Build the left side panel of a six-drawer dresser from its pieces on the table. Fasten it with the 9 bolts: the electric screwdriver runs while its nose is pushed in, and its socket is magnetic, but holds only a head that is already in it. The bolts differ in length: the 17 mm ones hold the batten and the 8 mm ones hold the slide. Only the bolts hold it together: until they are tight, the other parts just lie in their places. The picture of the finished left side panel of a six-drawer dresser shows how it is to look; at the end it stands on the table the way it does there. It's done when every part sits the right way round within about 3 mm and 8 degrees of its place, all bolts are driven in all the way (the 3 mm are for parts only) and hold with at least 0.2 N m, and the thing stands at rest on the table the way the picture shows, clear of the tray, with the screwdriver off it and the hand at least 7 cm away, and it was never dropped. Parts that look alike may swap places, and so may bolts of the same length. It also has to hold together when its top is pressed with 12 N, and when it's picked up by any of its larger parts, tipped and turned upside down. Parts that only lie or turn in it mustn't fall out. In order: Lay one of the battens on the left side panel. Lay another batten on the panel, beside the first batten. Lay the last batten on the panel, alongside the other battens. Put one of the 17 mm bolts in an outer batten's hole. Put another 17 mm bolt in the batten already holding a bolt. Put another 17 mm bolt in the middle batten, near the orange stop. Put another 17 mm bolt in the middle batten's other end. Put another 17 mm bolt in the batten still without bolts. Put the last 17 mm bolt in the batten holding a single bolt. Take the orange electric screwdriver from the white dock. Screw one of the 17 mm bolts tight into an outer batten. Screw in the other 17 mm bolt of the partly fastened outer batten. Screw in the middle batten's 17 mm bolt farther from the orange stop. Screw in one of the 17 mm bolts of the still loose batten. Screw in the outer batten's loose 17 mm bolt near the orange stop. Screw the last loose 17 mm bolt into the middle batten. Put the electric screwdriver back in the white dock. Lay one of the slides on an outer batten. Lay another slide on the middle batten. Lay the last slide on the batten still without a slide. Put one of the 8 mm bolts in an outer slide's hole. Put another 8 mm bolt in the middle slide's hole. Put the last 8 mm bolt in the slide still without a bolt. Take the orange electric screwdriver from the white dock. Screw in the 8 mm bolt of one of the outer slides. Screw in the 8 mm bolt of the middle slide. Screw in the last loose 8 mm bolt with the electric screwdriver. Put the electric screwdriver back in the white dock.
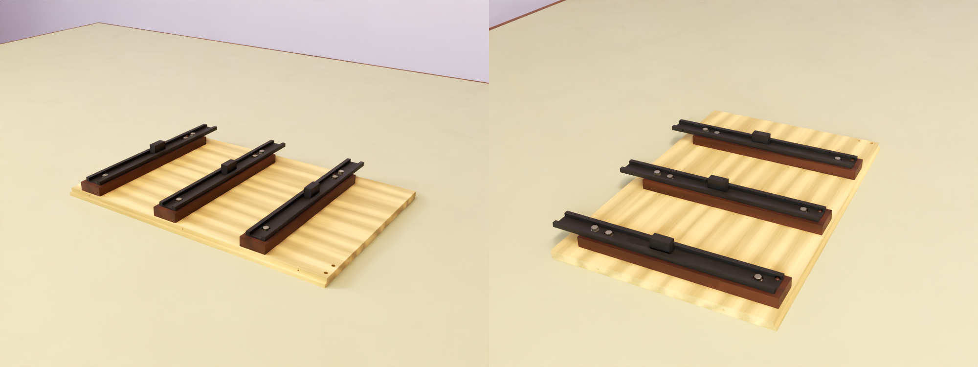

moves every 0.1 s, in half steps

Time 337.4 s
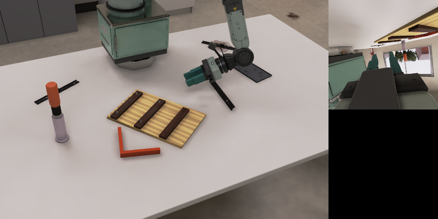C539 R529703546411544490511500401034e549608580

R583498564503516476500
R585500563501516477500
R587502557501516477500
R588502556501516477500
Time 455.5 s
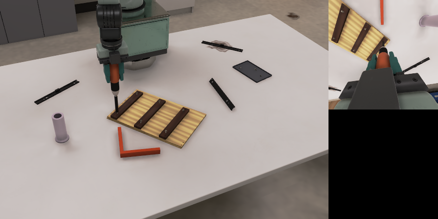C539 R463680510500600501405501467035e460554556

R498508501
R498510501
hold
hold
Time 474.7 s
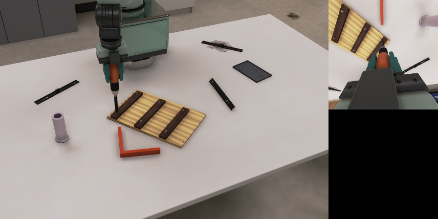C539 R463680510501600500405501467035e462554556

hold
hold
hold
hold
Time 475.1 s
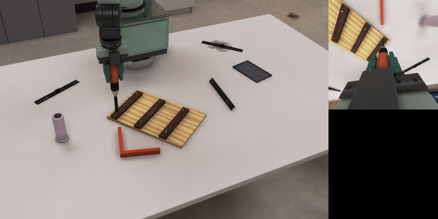C539 R463680510501600500405501467035e462554556

hold
hold
hold
hold
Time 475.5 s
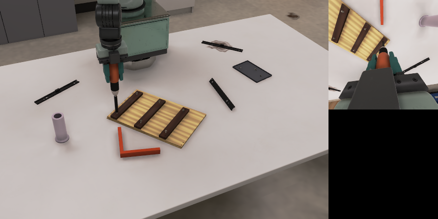C539 R463680510501600500405501467035e462554556

hold
hold
hold
hold
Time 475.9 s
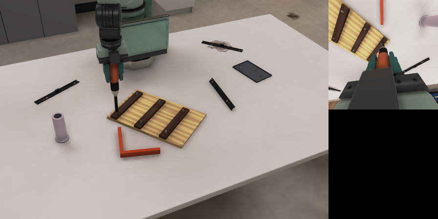C539 R463680510501600500405501467035e462554556

hold
hold
hold
hold
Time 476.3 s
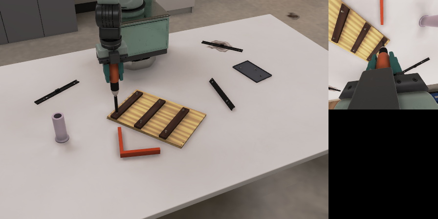C539 R463680510501600500405501467035e462554556

hold
hold
hold
hold
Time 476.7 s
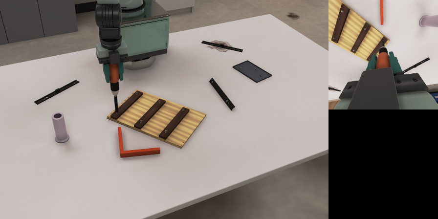C539 R463680510501600500405501467035e462554556

hold
hold
hold
hold
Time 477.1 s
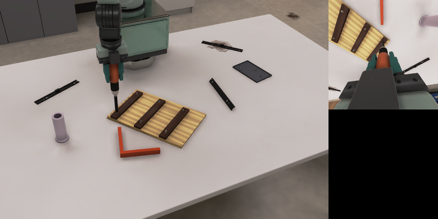C539 R463680510501600500405501467035e462554556

hold
hold
hold
hold
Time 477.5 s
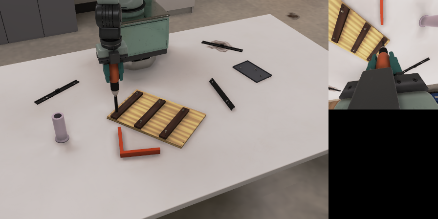C539 R463680510501600500405501467035e462554556

hold
hold
hold
hold
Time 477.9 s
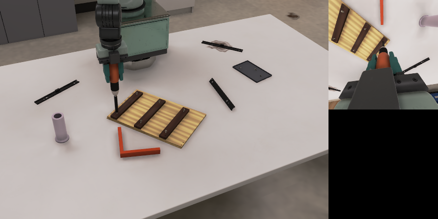C539 R463680510501600500405501467035e462554556

hold
hold
hold
hold
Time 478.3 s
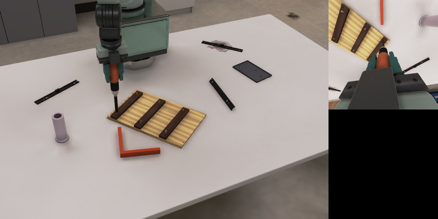C539 R463680510501600500405501467035e462554556

hold
hold
hold
hold
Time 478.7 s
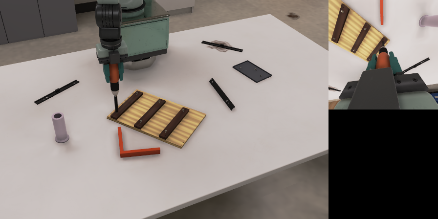C539 R463680510501600500405501467035e462554556

hold
hold
hold
hold
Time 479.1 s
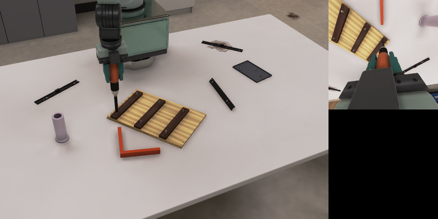C539 R463680510501600500405501467035e462554556

hold
hold
hold
hold
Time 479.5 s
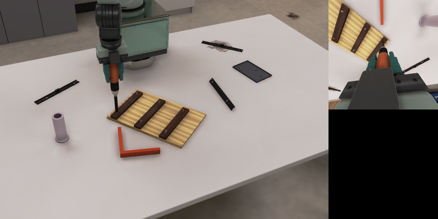C539 R463680510501600500405501467035e462554556

hold
hold
hold
hold
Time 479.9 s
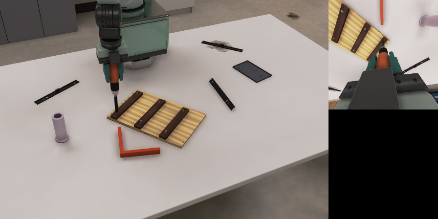C539 R463680510501600500405501467035e462554556

hold
hold
hold
hold
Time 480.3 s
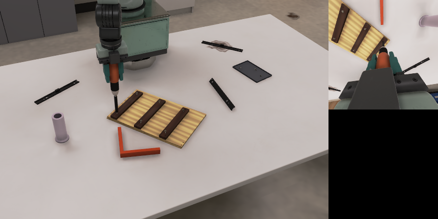C539 R463680510501600500405501467035e462554556

hold
hold
hold
hold
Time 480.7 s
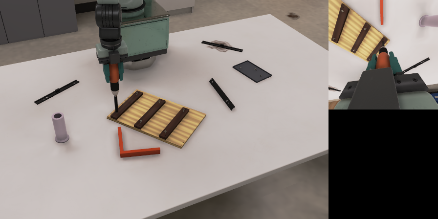C539 R463680510501600500405501467035e462554556

hold
hold
hold
hold
